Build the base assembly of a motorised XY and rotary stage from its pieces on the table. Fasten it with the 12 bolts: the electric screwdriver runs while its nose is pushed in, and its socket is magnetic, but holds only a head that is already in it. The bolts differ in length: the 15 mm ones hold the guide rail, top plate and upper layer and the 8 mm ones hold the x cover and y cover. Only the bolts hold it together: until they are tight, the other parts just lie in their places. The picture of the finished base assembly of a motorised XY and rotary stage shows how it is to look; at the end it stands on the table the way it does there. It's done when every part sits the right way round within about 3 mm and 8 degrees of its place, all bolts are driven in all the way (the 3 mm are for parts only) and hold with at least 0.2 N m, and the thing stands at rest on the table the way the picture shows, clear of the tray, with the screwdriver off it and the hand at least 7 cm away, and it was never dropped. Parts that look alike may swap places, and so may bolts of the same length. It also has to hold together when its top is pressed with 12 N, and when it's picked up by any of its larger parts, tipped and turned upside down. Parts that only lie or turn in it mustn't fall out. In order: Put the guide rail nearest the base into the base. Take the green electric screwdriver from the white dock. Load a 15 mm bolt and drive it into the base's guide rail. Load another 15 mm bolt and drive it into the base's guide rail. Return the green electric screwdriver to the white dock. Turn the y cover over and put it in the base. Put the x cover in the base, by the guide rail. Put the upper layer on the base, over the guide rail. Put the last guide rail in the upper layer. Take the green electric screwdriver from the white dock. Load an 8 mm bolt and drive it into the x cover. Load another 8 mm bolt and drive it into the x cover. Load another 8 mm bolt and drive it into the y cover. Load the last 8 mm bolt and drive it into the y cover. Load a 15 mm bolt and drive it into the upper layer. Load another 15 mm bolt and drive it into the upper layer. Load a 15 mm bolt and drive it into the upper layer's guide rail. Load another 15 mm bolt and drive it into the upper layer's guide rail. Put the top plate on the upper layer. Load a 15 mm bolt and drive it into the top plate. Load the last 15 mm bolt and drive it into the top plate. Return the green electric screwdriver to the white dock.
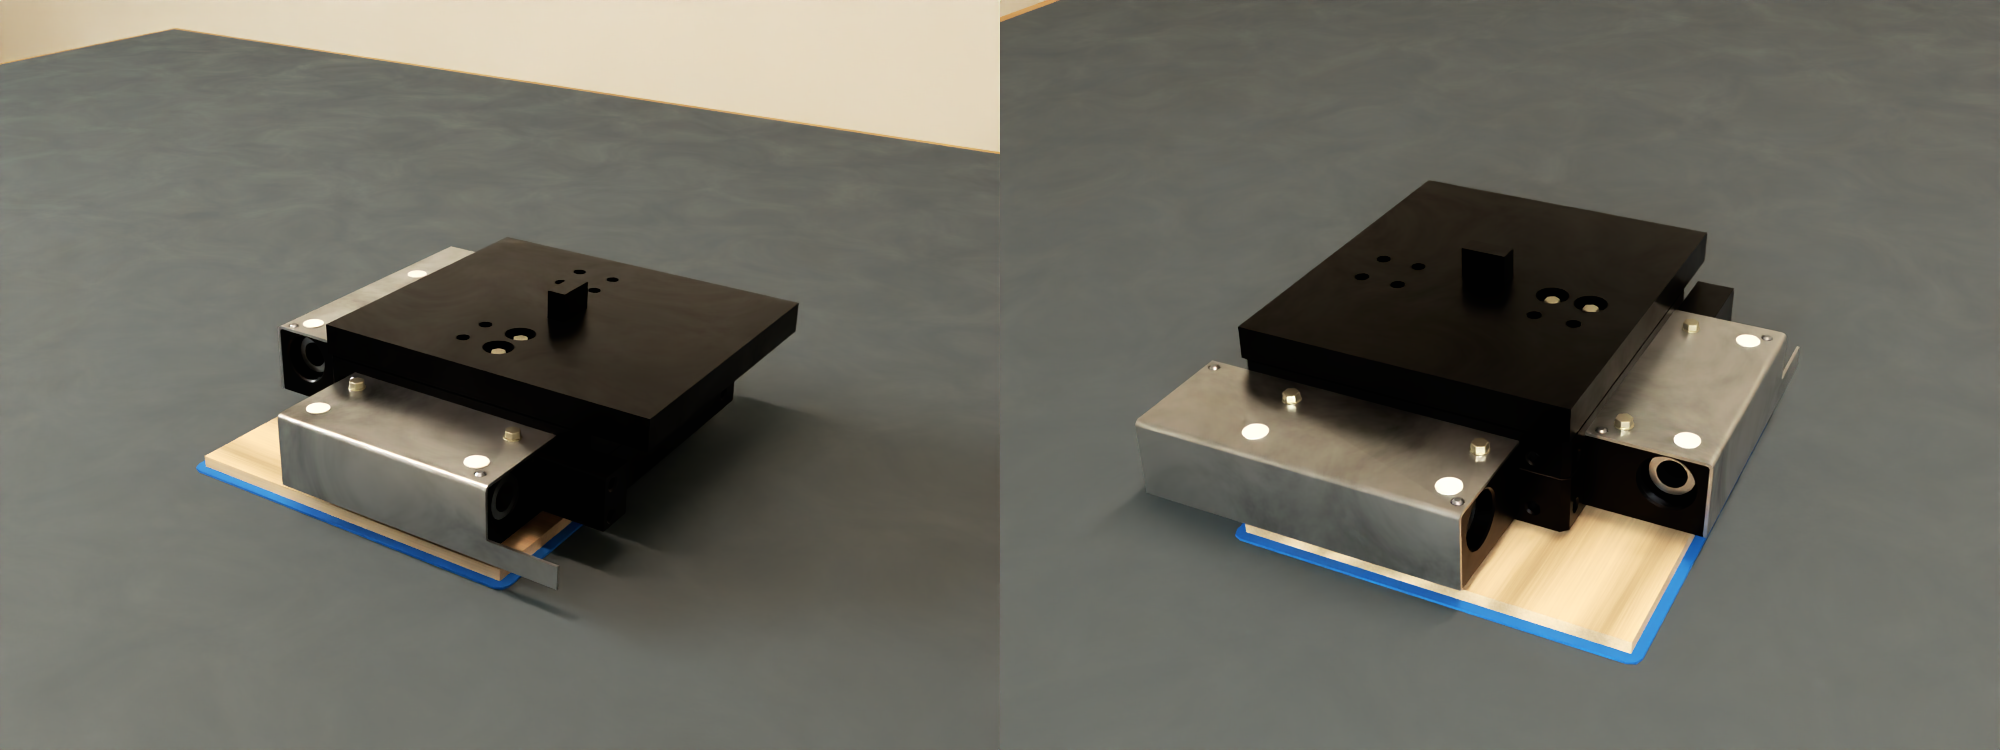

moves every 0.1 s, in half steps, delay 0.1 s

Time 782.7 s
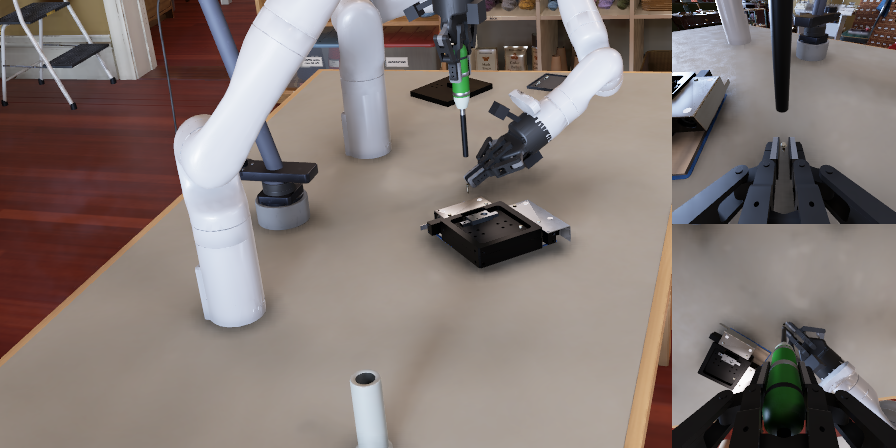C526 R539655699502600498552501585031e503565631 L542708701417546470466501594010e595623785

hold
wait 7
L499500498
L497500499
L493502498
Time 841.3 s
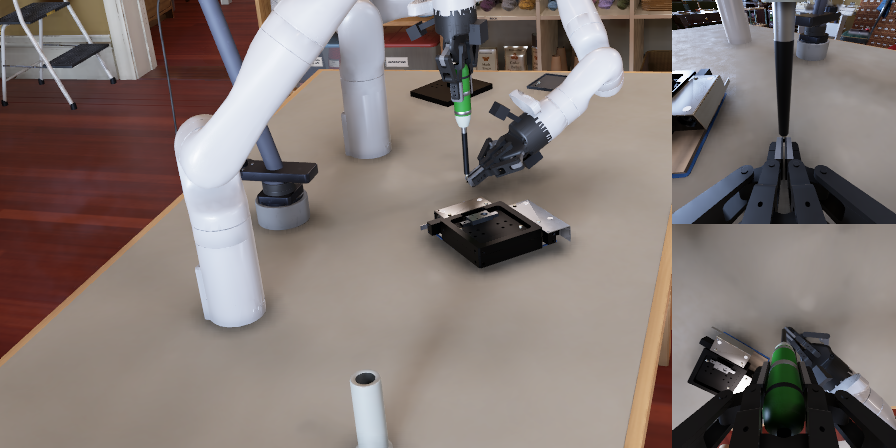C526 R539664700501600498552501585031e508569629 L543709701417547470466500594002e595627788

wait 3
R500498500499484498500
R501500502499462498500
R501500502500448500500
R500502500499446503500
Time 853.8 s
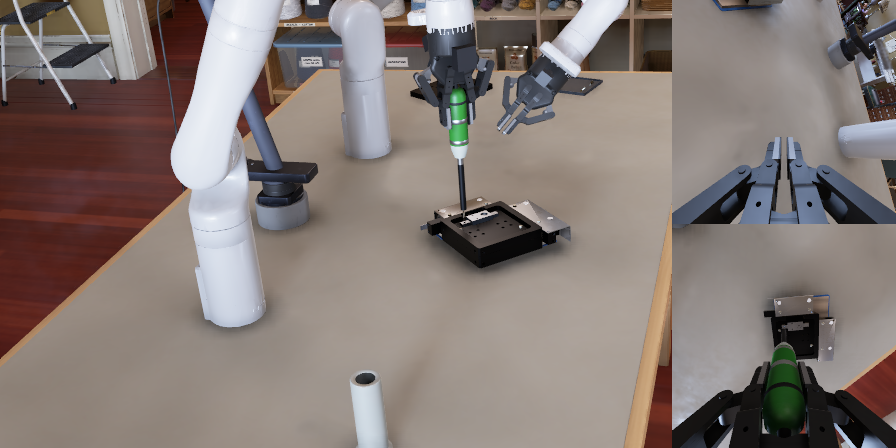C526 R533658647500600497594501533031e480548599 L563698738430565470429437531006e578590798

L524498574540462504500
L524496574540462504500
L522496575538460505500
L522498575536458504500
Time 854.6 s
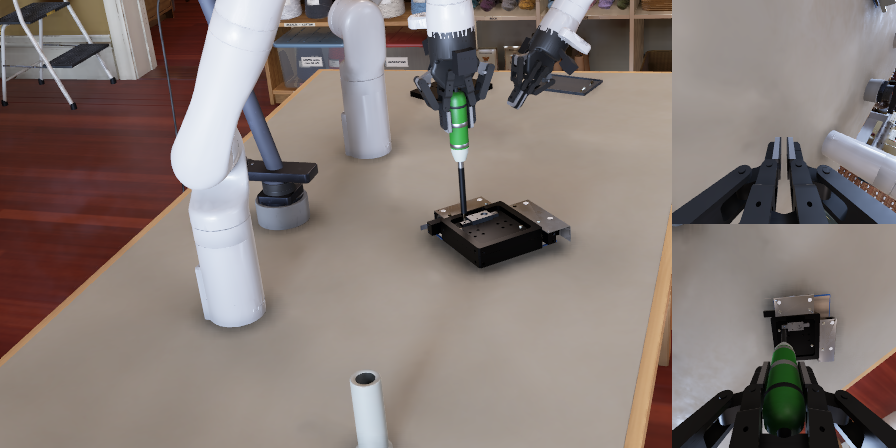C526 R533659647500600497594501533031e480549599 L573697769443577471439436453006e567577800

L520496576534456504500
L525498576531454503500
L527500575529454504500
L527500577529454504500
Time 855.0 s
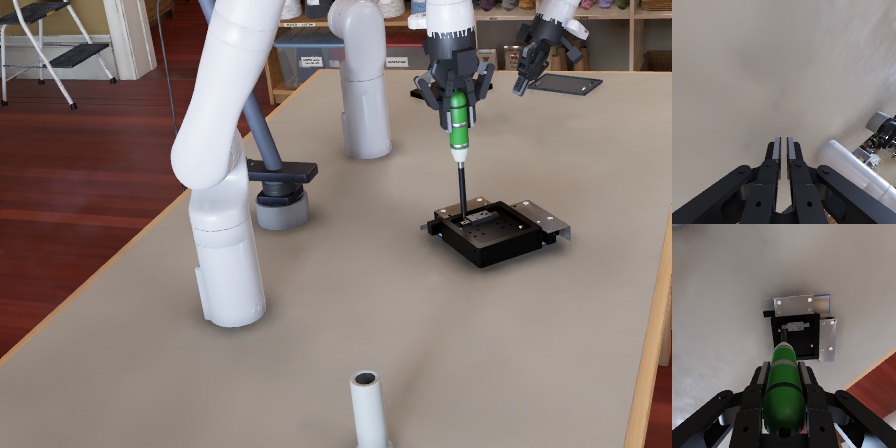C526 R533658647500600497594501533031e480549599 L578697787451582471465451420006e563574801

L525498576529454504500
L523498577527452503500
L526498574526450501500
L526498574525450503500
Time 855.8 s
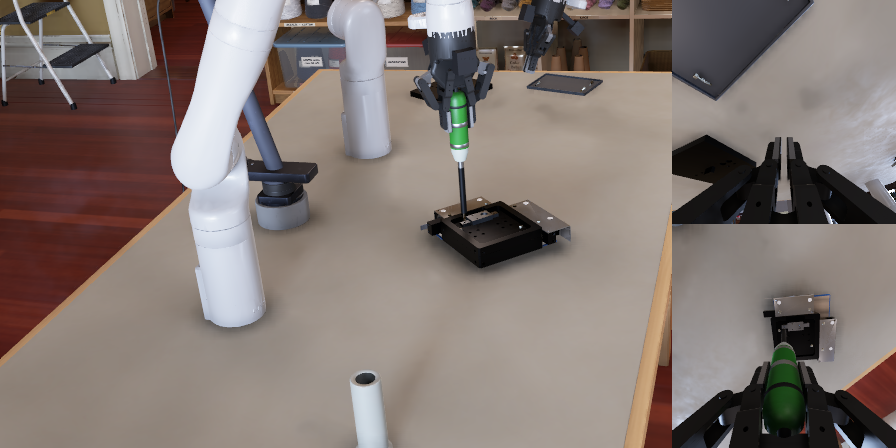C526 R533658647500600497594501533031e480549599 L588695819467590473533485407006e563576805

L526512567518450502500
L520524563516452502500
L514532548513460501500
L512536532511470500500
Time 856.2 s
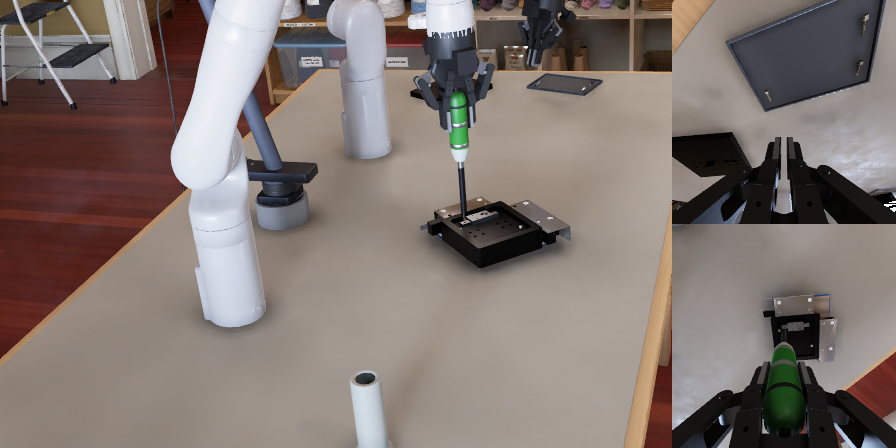C526 R533658647500600497594501533031e480549599 L593699833474593474564497423006e565581810

L508536521506482500500
L503536507503492501500
L501530502502498499500
L500522500
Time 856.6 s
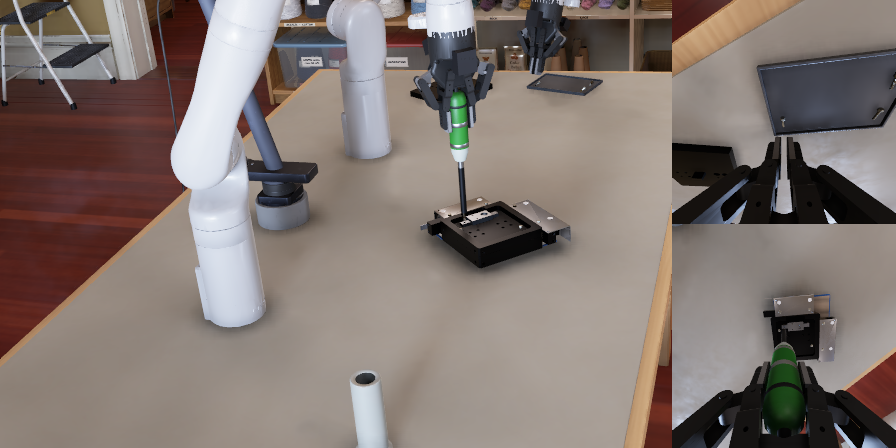C526 R533658647500600497594501533031e480549599 L594705836476594475572500431006e567585811

L500512500
L498506501500500500500
hold
L500500500
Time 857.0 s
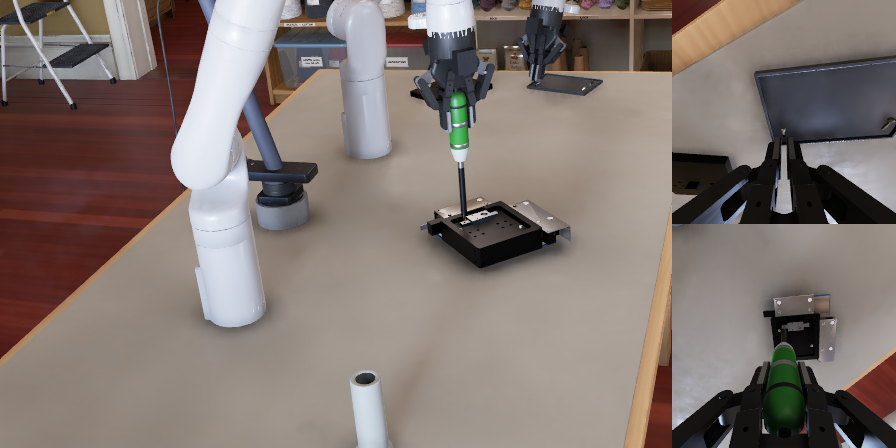C526 R533658647500600497594501533031e480549599 L594708836477594475572500431006e568586812

hold
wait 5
R503498501
hold
R501500502
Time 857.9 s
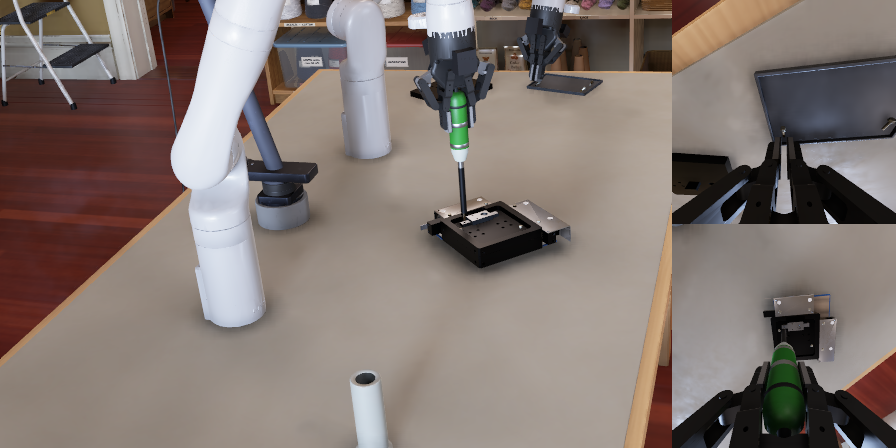C526 R533658648500600497594501533031e480549599 L594708836477594475572500431006e568586812

R499502503
R500502504
R501502502
R501502502
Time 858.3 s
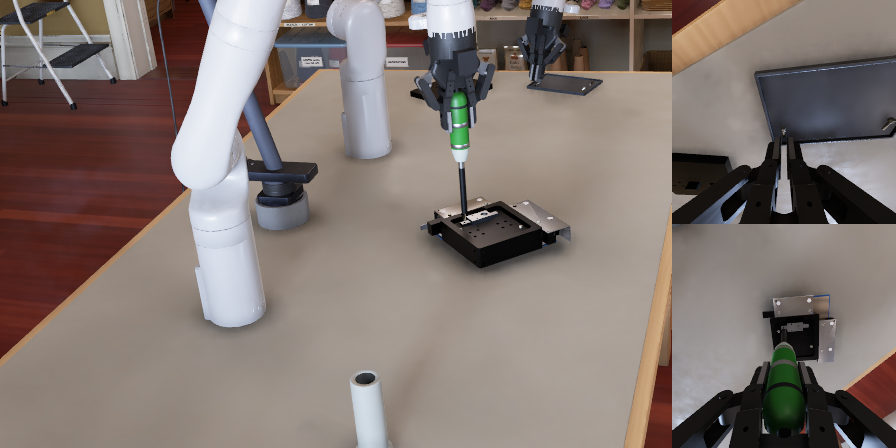C526 R533659648500600497594501533031e481549599 L594708836477594475572500431006e568586812

R500504500
hold
R500502500
R501502502
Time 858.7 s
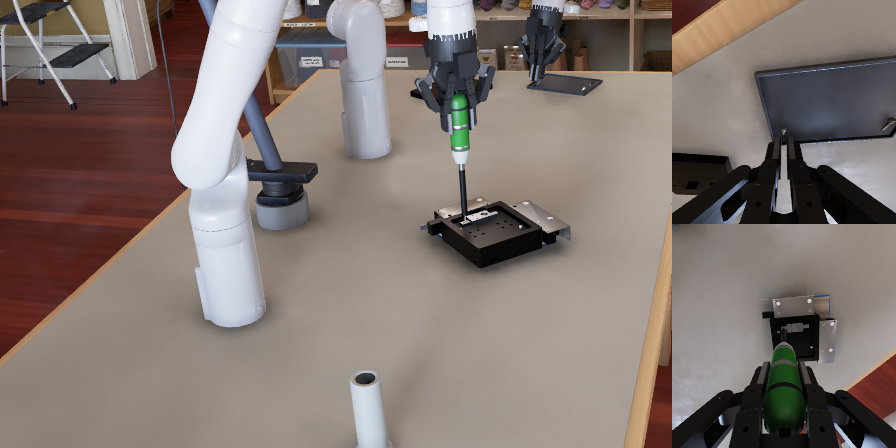C526 R533660648500600497594501533031e481549599 L594708836477594475572500431006e568586812

R501504502
hold
hold
hold
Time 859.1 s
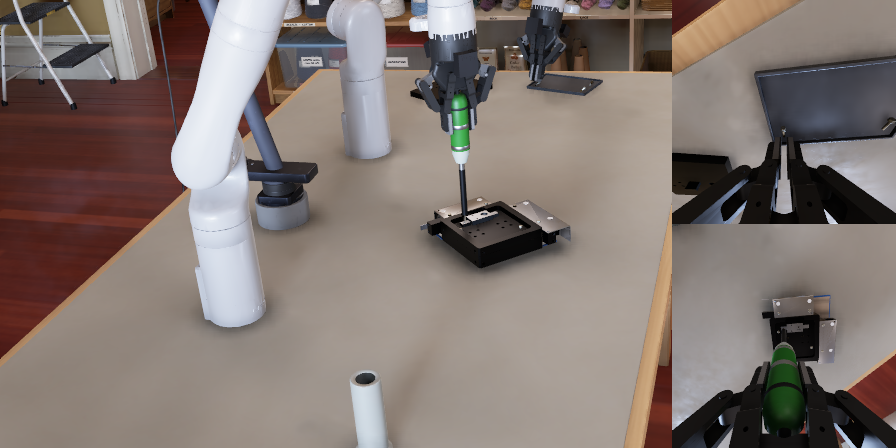C526 R533660648500600497594501533031e482549600 L594708836477594475572500431006e568586812

hold
R500502500
R500496500
R500492500
R497490499
R498494501
R500500500
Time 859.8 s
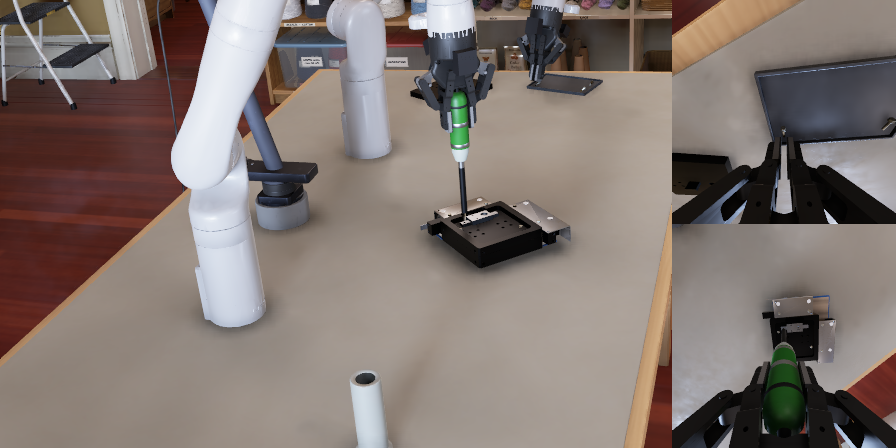C526 R533659648500600497594501533031e481549600 L594708836477594475572500431006e568586812

R500504500
R500504500
R498504501
hold
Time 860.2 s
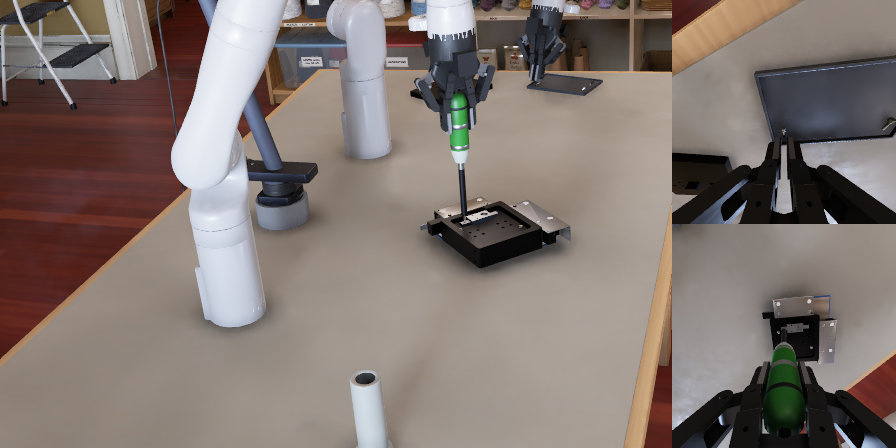C526 R533660648500600497594501533031e481549600 L594708836477594475572500431006e568586812

R498502501
R500500500
hold
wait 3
R500500500
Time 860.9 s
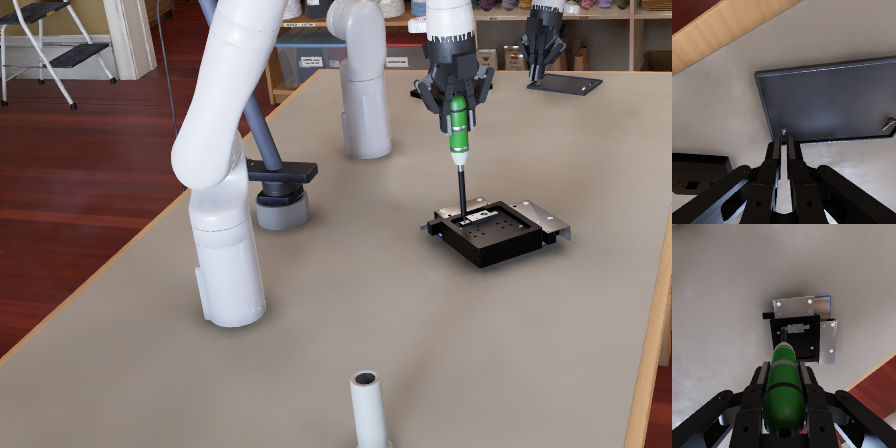C526 R533660648500600497594501533031e481549600 L594708836477594475572500431006e568586812

R500502500
R500502500
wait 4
R500500500
R500506500
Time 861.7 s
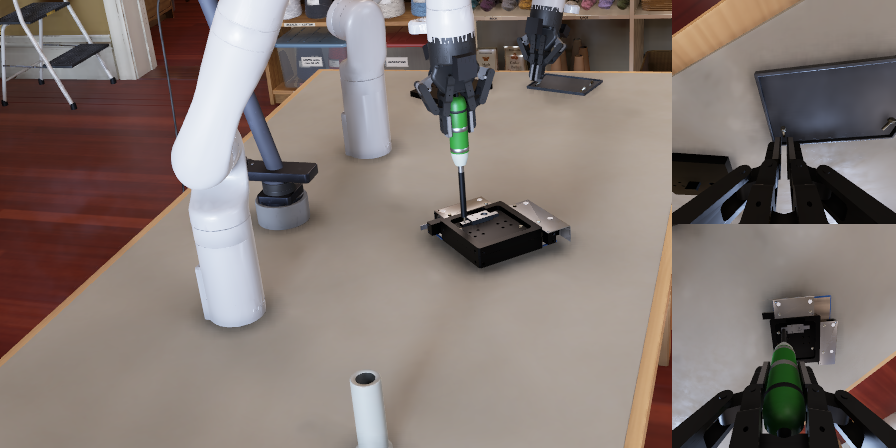C526 R533661648500600497594501533031e481549600 L594708836477594475572500431006e568586812

R500510500
R500512500
R500512500
R500516500
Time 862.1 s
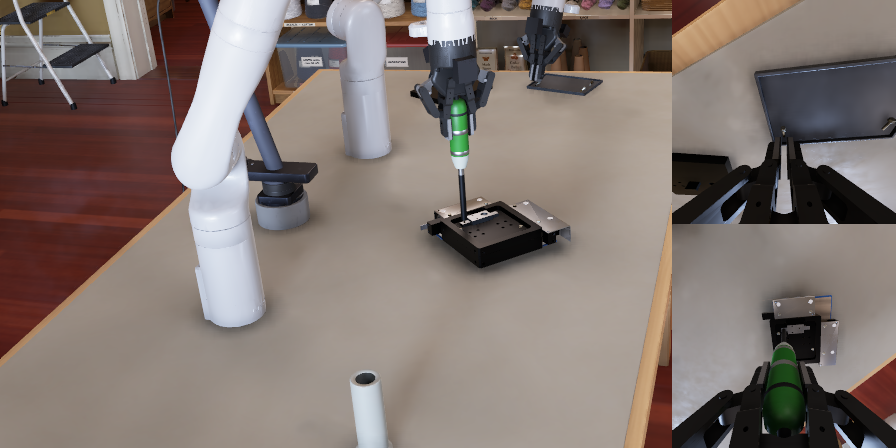C526 R533662648500600497594501533031e483550600 L594708836477594475572500431006e568586812

hold
hold
hold
hold
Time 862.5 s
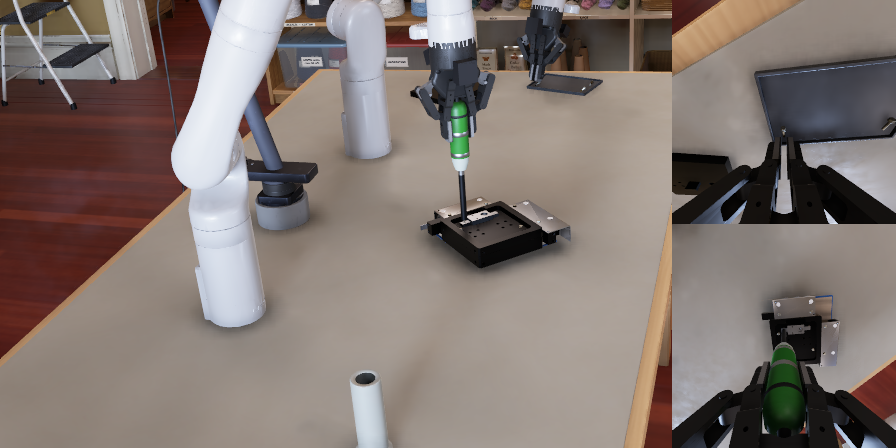C526 R533663648500600497594501533031e483550600 L594708836477594475572500431006e568586812

hold
hold
hold
hold
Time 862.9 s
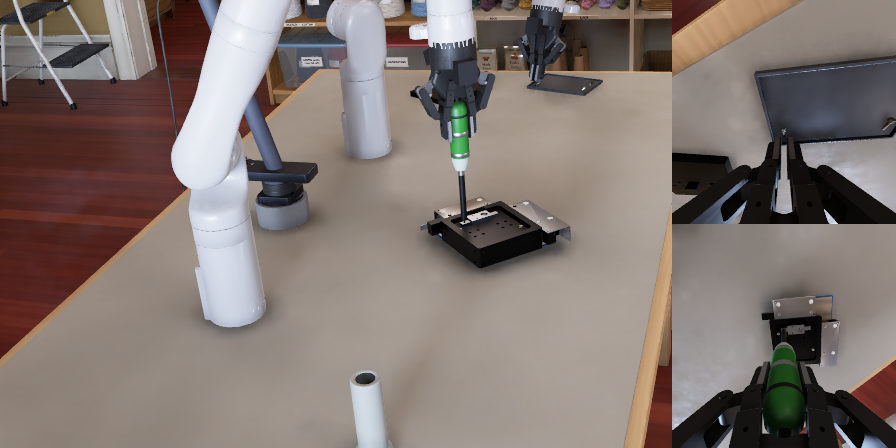C526 R533663648500600497594501533031e483550600 L594708836477594475572500431006e568586812

R500510500
hold
R500510500 L499502498
R500510500 L497506499
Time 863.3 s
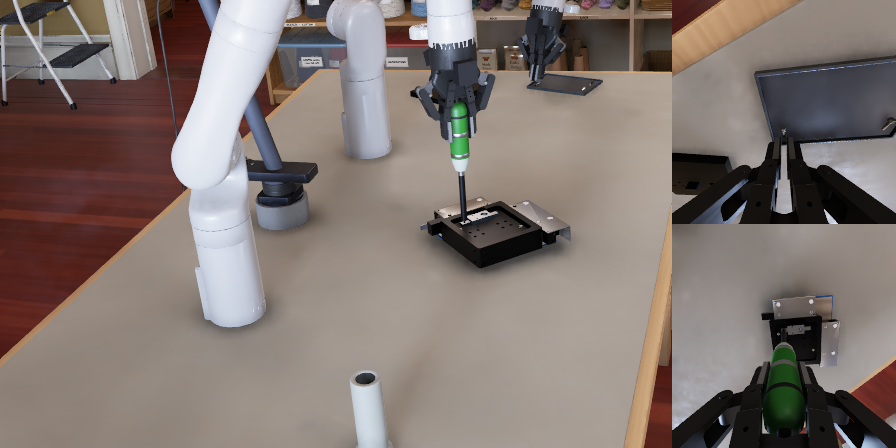C526 R533663648500600497594501533031e483550600 L594708836477594475572500431006e568586812

R499512498 L497508499
L500508500
L502506499
R500510500 L502506499
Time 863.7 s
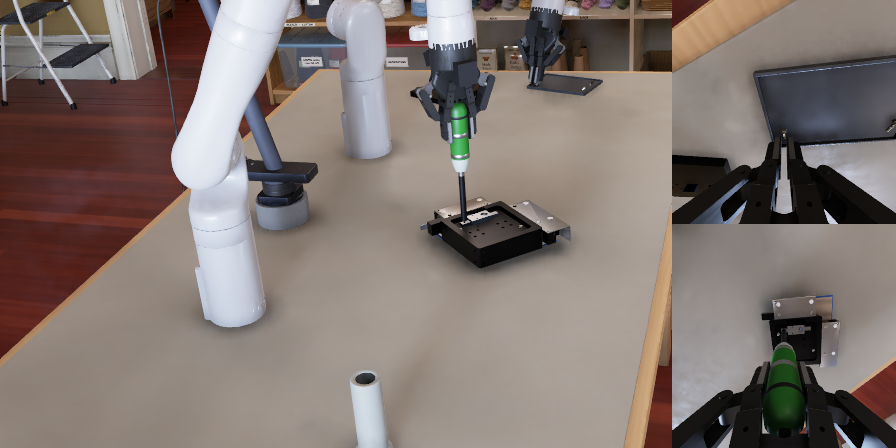C526 R533664648500600497594501533031e483550600 L594710836477594475572500431006e568587812

hold
R500510500 L500504500
hold
R500512500 L498502501
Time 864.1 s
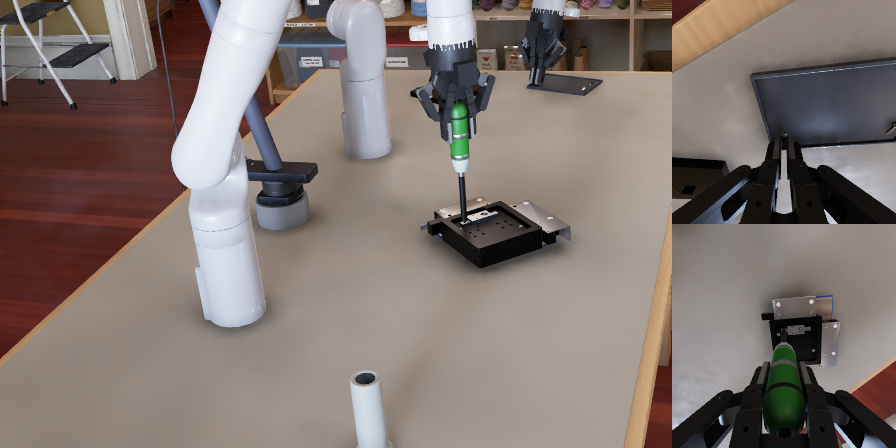C526 R533664648500600497594501533031e483550600 L594710836477594475572500431006e568587812

hold
hold
hold
hold
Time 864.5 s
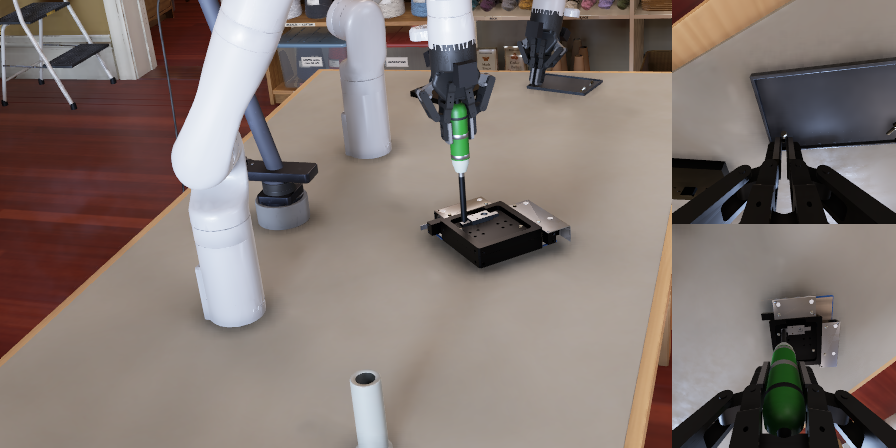C526 R533664648500600496594501533031e483550600 L594710836477594475572500431006e568587812

R499512498 L498502501
hold
hold
hold
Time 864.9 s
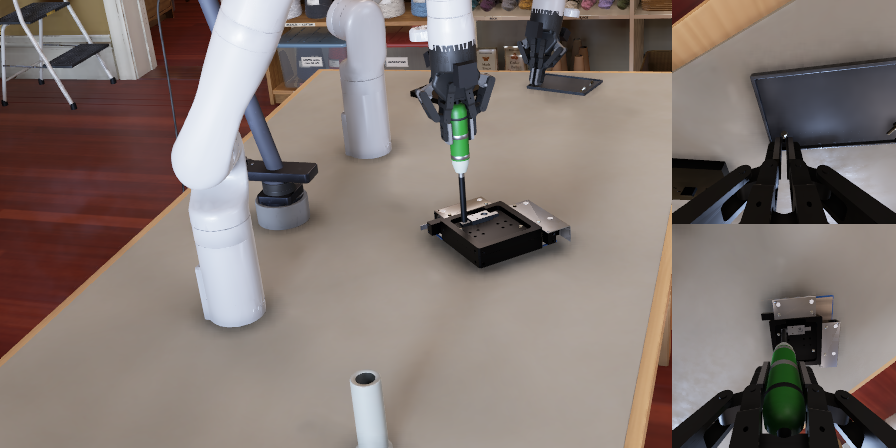C526 R533664648500600497594501533031e483550600 L594710836477594475572500431006e568587812

hold
hold
R500512500
L498502501500500500495
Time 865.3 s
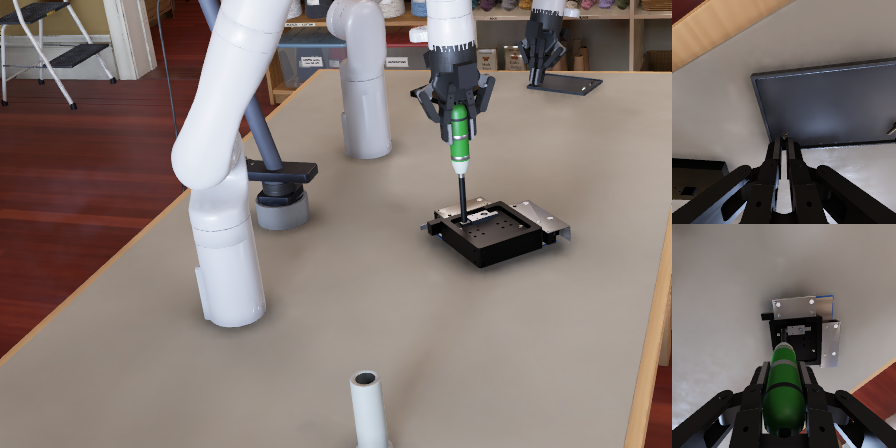C526 R533664648500600497594501533031e483550600 L594710836477594475572500431005e568587812

hold
hold
L500502500
hold
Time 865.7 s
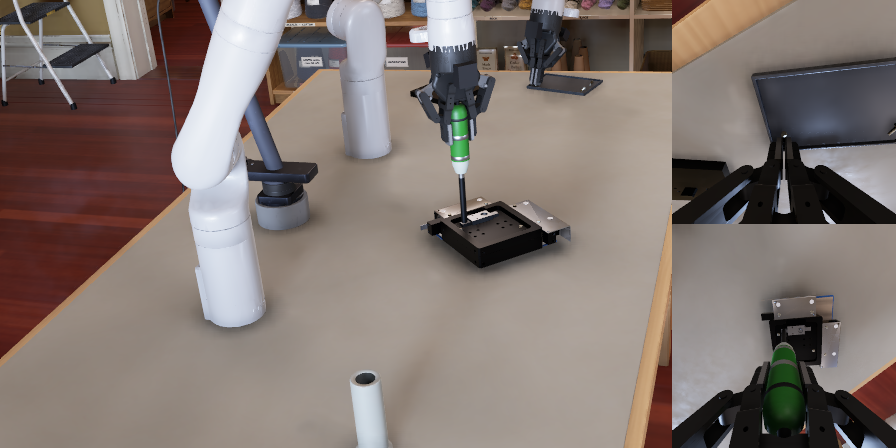C526 R533664648500600497594501533031e483550600 L594711836477594475572499431002e568587812

hold
hold
R500512500502500499500
hold
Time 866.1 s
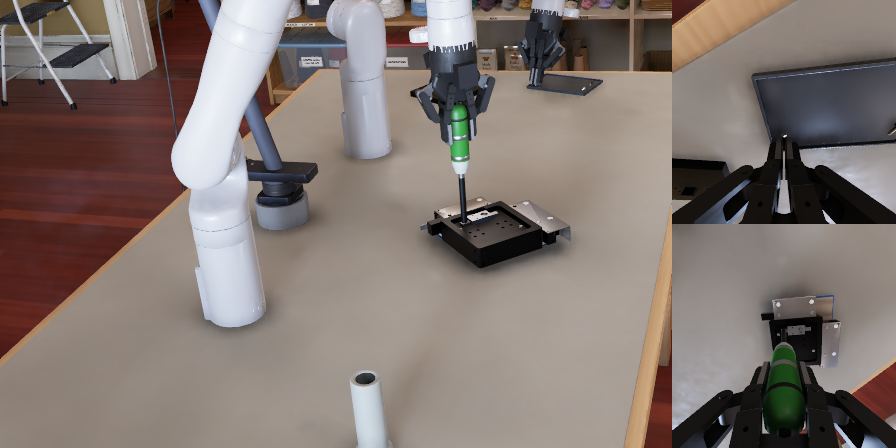C526 R533664648500600497594501533031e483550600 L594711836477594475572499431002e568587812

hold
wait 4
R500510500
R500508500 L500498500
R500496500 L499488498
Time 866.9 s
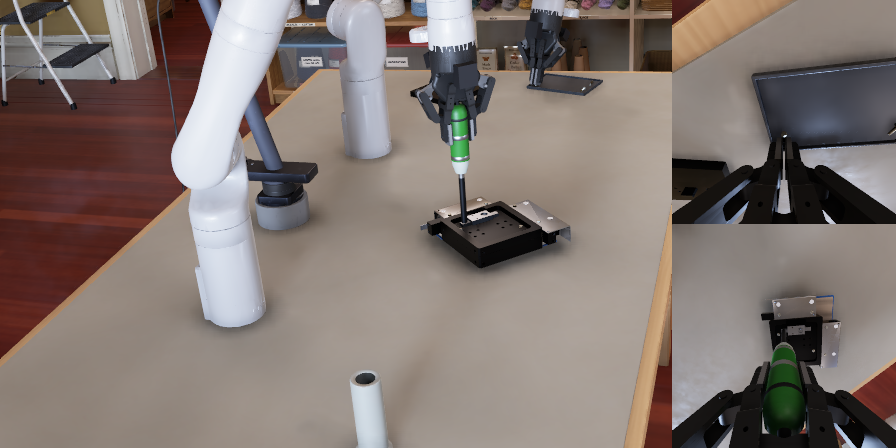C526 R533664648500600497594501533031e484550600 L594711836477594475572500431002e568587812

R500484500 L500474496
R501470502 L503462490500506500500
R500456506 L503458480496514500500
R502456512 L501464463491524499500
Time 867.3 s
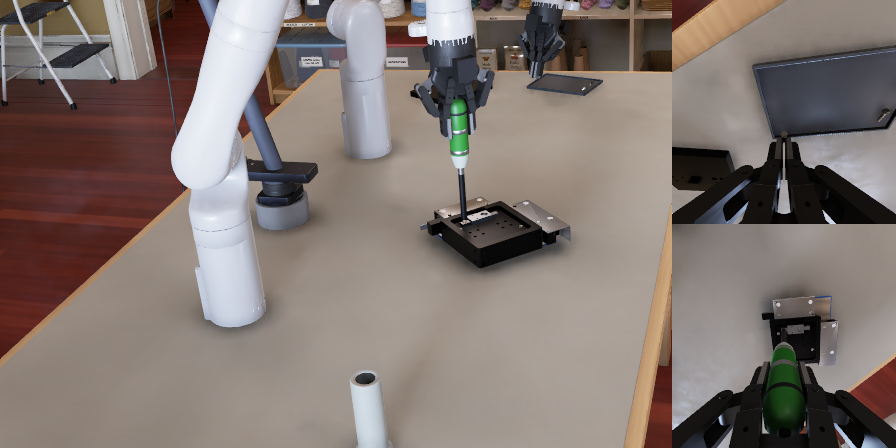C526 R533660649501600498594500533031e482549600 L594705835476594475570499429002e567584811

R502472516 L499472447489536500500
R502478521 L501482429485546499500
R502482523 L501486425482550498500
R505486524 L498490426480550499500
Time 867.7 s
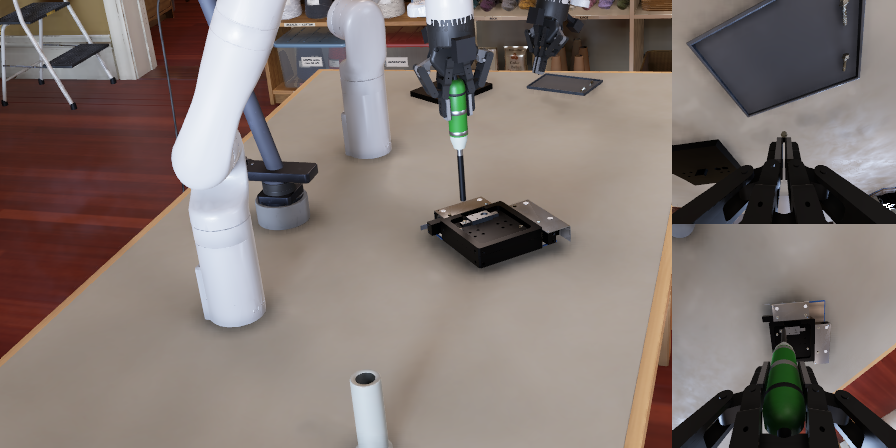C526 R533654652500600497594501533031e480549601 L594700823470592474548491413002e566580806

R506488526 L496490422480550497500
R504492526 L492492424480548497500
R504492528 L489492427478548498500
R504494526 L487496426476548498500
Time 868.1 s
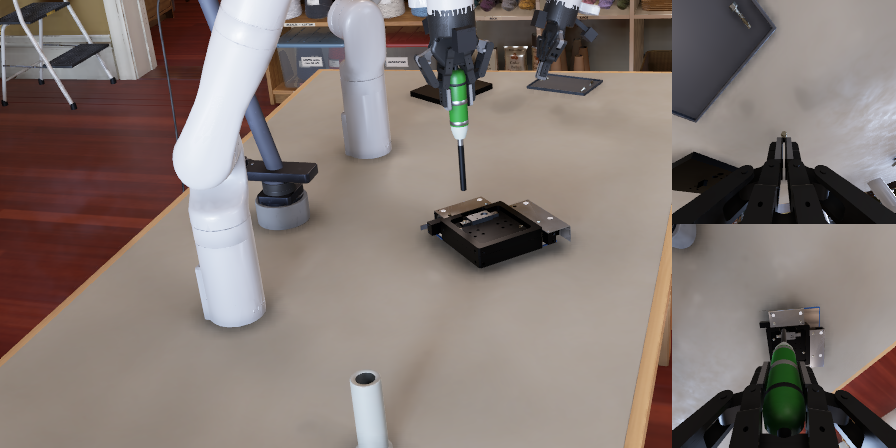C526 R534652658500600497594501533031e483550604 L592698805462588473510475404002e567578801

R504494528 L488496423476548498500
R504496528 L485496422475548497500
R504494528 L486496424473546497500
R502494527 L482496425471546498500
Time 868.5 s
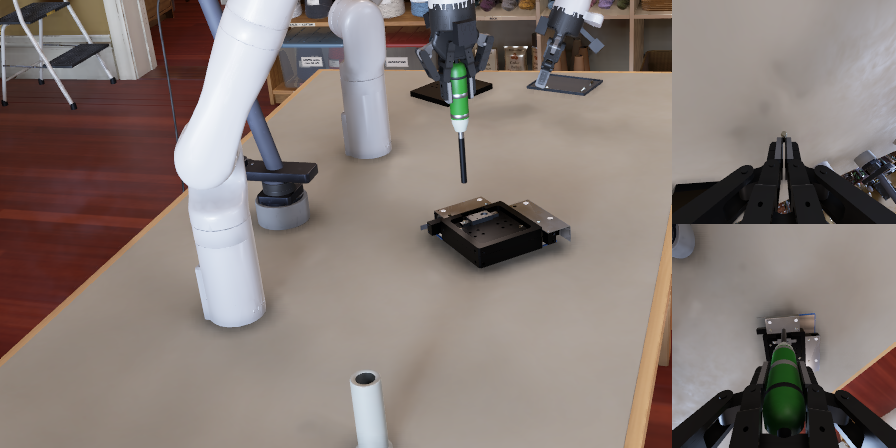C526 R535651664500600497594501533031e486551607 L590697789454584473477459412002e568578798

R502494529 L480498424471546498500e507506497
R502494529 L478498425471544496500
R502496529 L477500428469544497500
R502496529 L477500428469544497500
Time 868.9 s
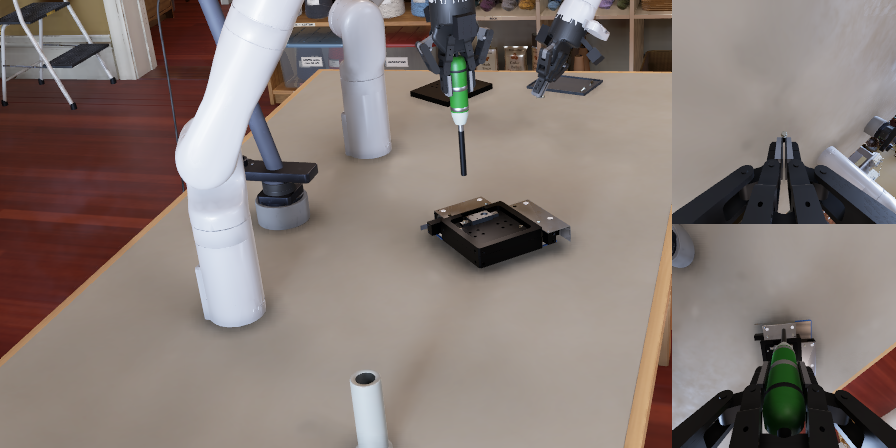C526 R536650670500600497594501533031e489553611 L585696774447580472450443435002e570579797

R504498528 L472502427467542498500
R504496528 L472500427466542496500
R502496529 L470502428466542496500
R503494531 L469500429464540496500
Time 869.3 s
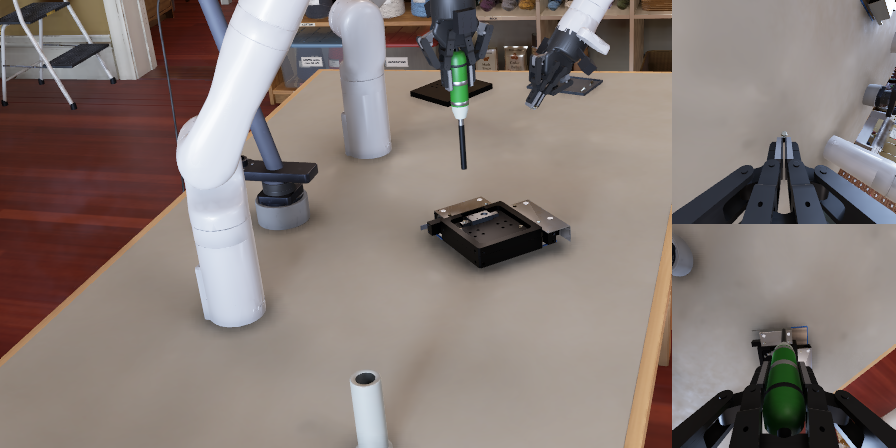C526 R536650676500600497594501533031e492554615 L579697758440575471432433468002e573582796

R504494528 L467502429464540496500
R504494528 L467502429463538497500
R504496528 L469502429463538497500
R502496529 L468502433462536495500
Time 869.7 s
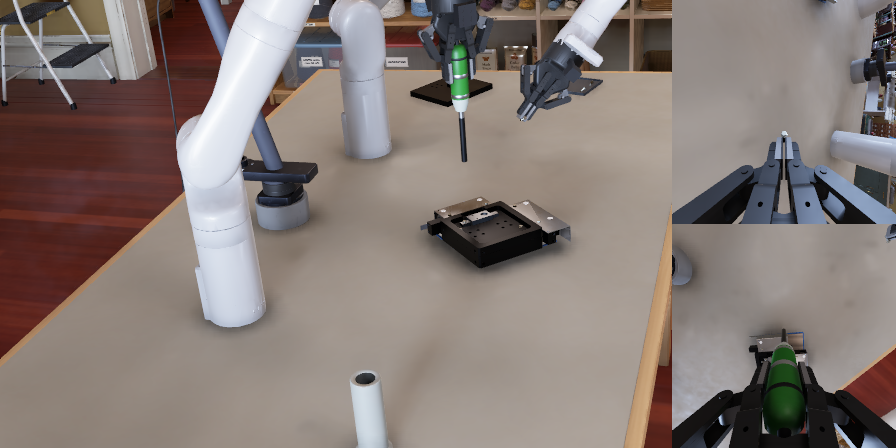C526 R537649681500600497594501533031e493556618 L573697745434569471427432502002e576585795

R504496526 L465504430460536496500
R502494529 L464506433460536496500
R504494528 L460506434460536496500
R502494527 L456506435459534494500
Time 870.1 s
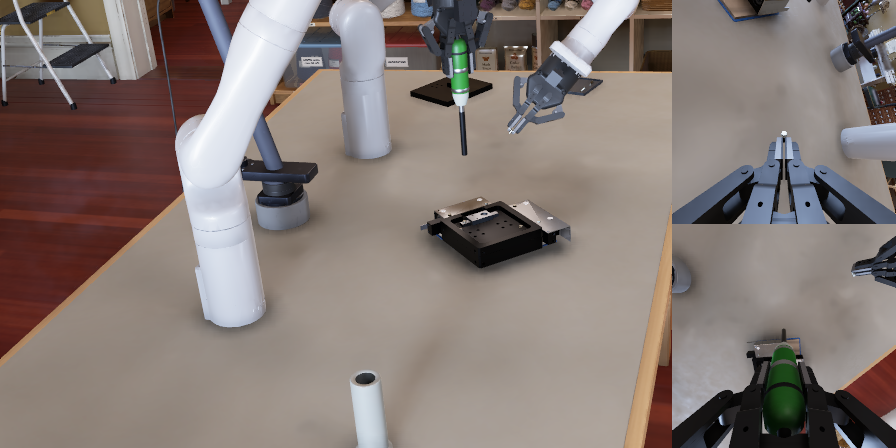C526 R538649687500600497594501533031e496558622 L566698731428563470431440540002e581592794

R504496526 L455506434457532495500
R504500528 L456508435458532497500
R504502526 L455508438456532497500
R504504526 L453510439456530496500
